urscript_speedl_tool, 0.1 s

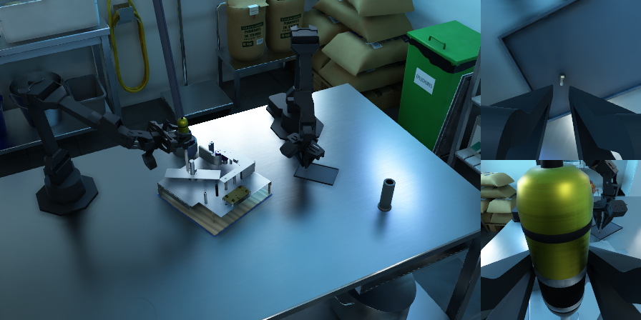R -196 1054 1456, 78 30 55, 58 -1 -81, 34. L 217 1271 1547, 0 100 0, 65 0 -76, 13. Camera 1308, -1 63 78, 100 1 0

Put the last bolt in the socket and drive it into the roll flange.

speedl(in_tool([0.000, 0.000, 0.000, 0.00, 0.00, 0.00]), a=5) # right
rq_move(142) # right
speedl(in_tool([-0.006, 0.007, 0.001, -0.03, -0.03, 0.01]), a=5) # left
rq_move(205) # left
